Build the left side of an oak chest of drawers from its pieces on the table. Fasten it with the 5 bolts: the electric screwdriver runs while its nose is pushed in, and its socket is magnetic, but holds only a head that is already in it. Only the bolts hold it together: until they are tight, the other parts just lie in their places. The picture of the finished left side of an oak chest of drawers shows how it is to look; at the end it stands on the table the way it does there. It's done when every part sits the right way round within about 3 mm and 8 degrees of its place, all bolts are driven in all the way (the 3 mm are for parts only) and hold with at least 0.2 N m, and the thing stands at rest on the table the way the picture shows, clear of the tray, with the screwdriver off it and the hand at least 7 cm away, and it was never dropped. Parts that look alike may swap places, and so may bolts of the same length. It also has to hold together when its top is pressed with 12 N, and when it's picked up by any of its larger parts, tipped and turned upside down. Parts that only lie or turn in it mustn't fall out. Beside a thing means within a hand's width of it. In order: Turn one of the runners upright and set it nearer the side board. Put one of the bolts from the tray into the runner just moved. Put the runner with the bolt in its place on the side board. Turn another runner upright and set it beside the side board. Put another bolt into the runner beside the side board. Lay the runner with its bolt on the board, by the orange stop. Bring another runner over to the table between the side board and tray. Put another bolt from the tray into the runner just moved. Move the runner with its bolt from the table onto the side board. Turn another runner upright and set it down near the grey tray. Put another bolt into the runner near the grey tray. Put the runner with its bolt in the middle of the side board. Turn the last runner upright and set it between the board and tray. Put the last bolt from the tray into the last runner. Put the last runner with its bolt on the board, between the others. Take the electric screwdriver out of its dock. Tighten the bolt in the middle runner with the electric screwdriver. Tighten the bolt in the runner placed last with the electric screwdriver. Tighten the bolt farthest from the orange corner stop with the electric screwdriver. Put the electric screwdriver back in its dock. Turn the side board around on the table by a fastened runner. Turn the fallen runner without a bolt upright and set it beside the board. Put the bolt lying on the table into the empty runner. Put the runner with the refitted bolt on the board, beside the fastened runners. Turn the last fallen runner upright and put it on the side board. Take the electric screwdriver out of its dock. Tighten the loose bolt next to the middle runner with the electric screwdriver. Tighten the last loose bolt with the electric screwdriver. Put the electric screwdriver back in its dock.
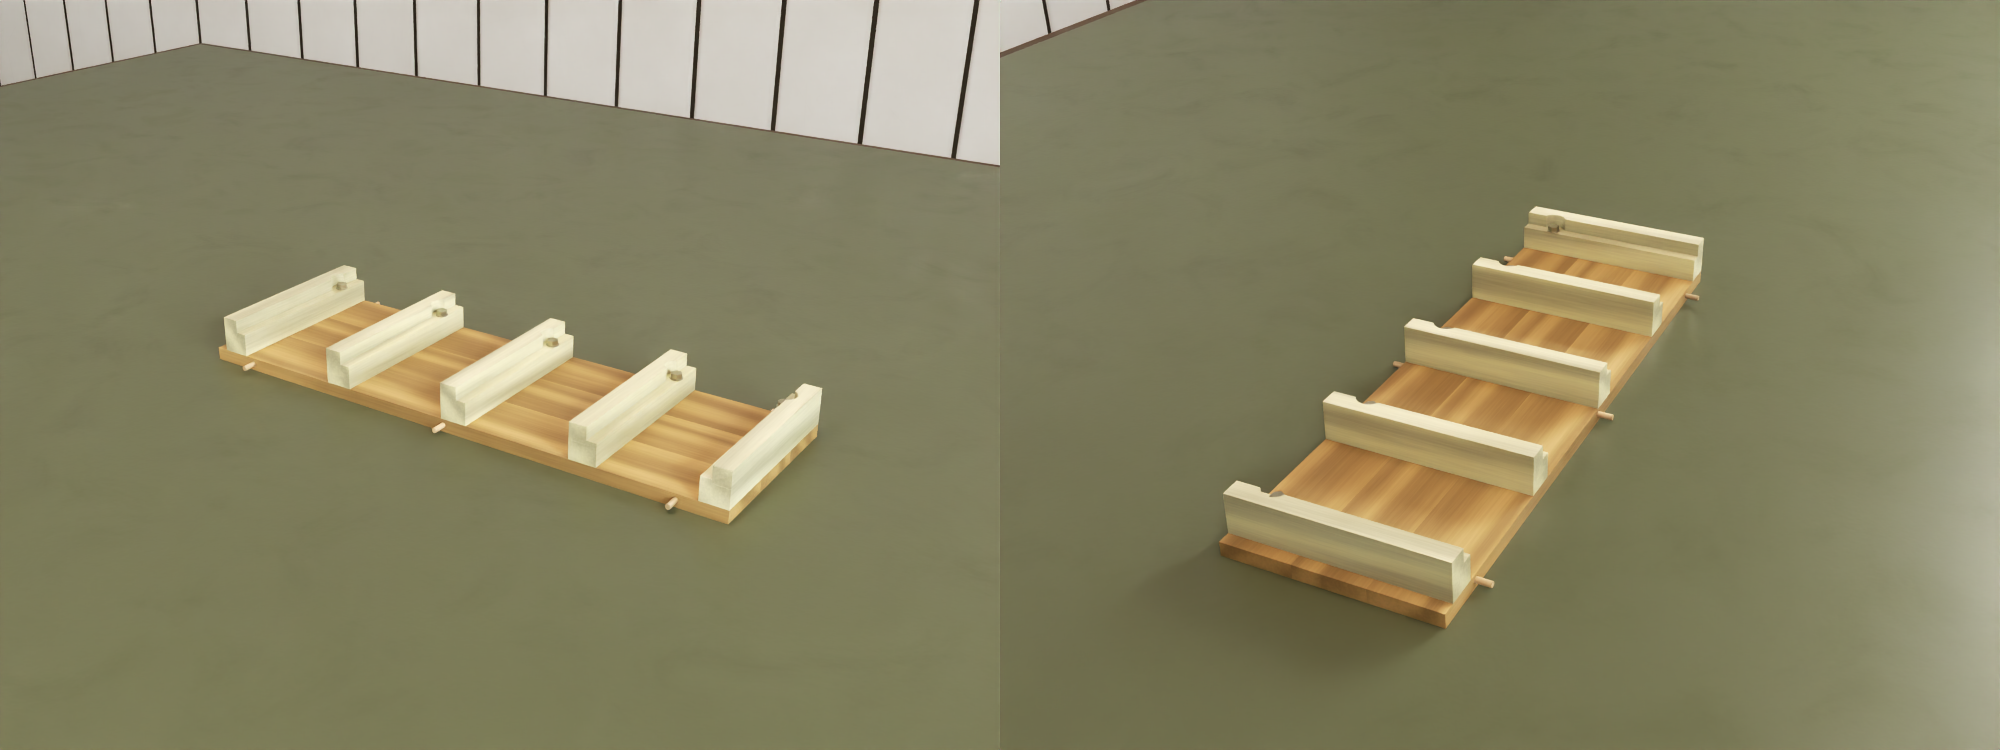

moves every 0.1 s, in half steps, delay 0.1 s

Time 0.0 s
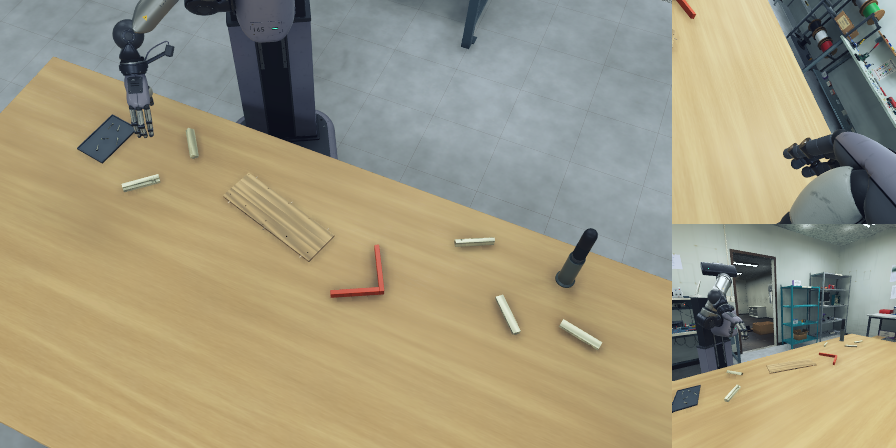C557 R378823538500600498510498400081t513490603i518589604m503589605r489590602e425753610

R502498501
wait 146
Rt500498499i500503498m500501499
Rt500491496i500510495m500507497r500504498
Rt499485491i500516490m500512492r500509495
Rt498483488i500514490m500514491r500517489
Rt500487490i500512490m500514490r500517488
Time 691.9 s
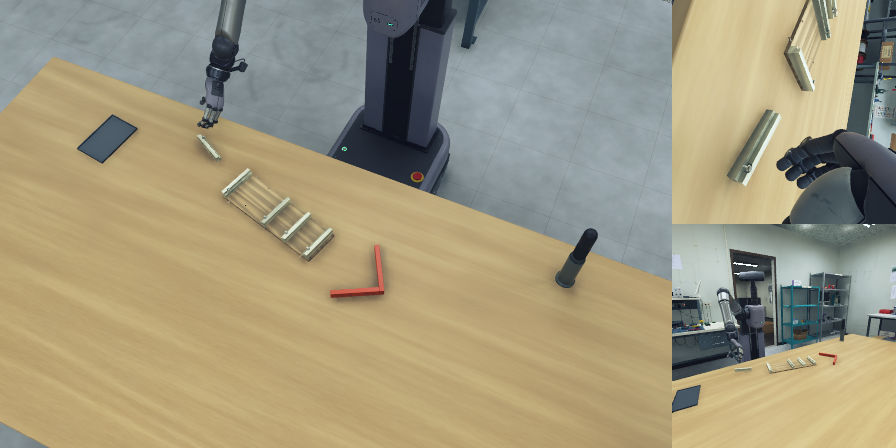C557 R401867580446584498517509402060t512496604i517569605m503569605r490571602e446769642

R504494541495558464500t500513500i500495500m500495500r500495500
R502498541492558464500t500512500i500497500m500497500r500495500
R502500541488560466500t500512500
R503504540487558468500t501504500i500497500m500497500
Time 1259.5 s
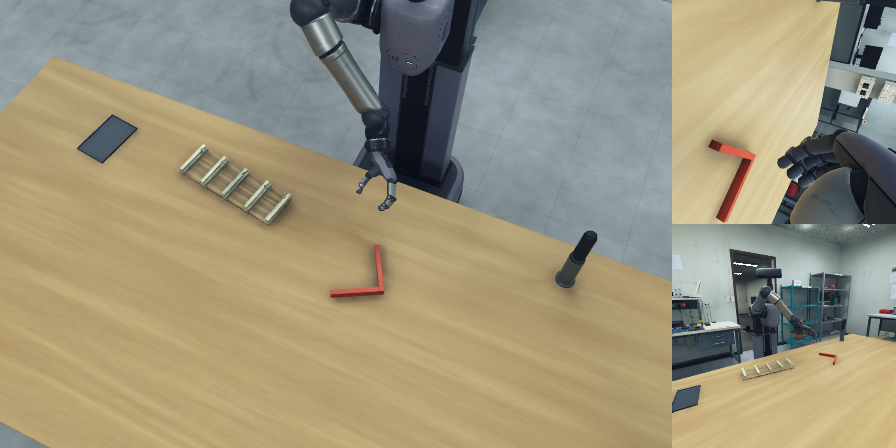C557 R518853496455564437584505446060t513503604i517576605m503576605r489576602e480770571

R592496457483430510500
R584496458481432508500
R572498461482438507500
R558500466483444502500
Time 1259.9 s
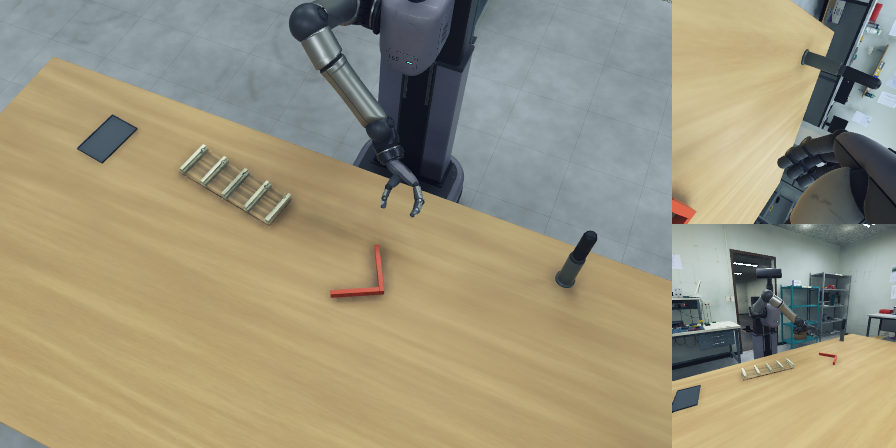C557 R534852488480555419598507480060t513503604i517576605m503576605r489576602e478779567

R543502470486452502500
R529506474487460500500
R520506480490468500500
R512506487493476500500
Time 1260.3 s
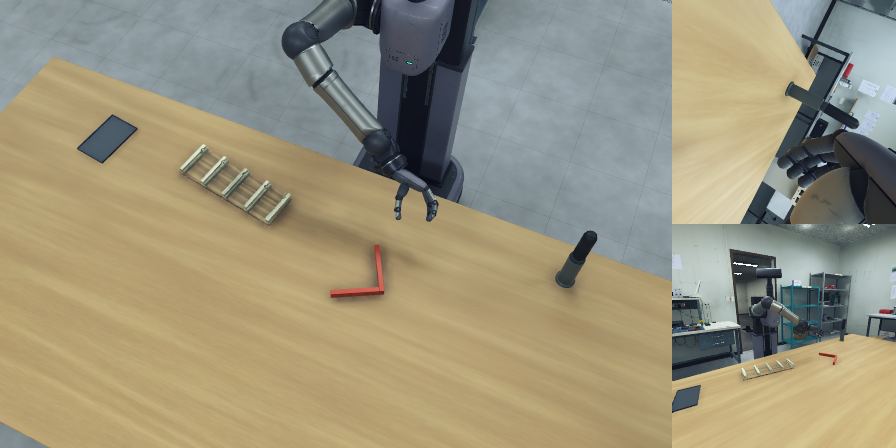C557 R541852483502548412600507506060t513503604i517576605m503576605r489576602e472790565

hold
R502500497
hold
hold
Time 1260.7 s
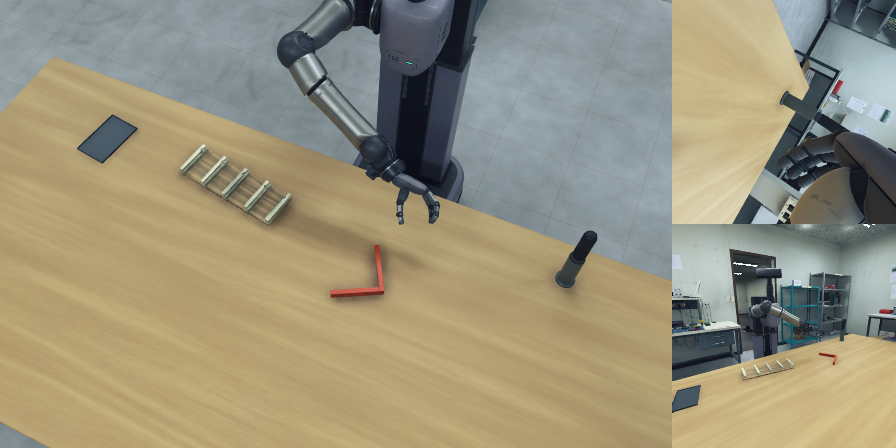C557 R541853482506547412599507510060t513503604i517576605m503576605r489576602e470795565

hold
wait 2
B498505500
B495514500
B491524500
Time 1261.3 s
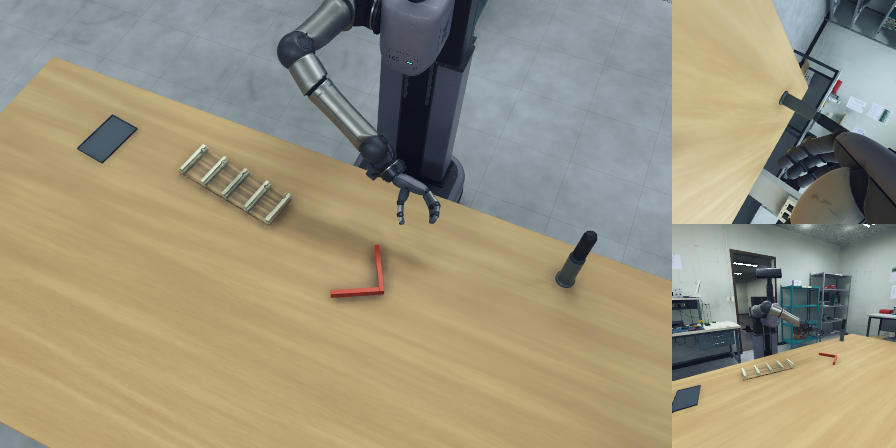C557 R543853482506547412599506510060t513503604i517576605m503576605r489576602e473795564

R510500500 B488533500
B485541501
B482548501
B480554500
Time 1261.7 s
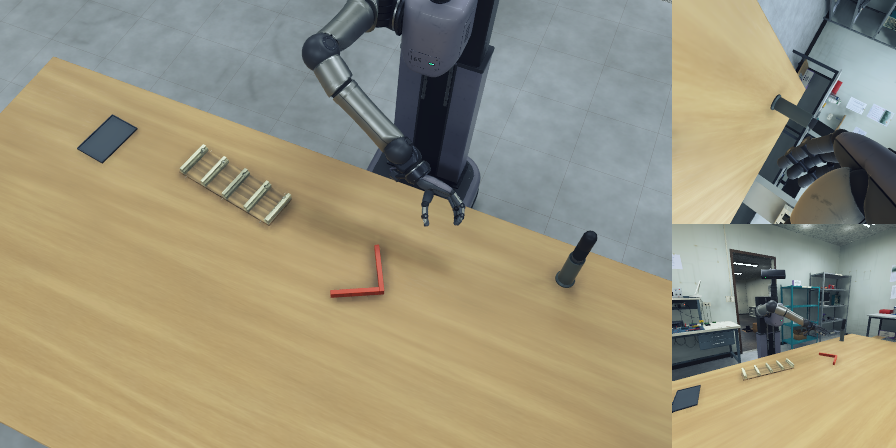C557 R562853481506547412599507510060t513503604i517576605m503576605r489576602e491795563

B478559500
B477562501
B476563501
B476563500
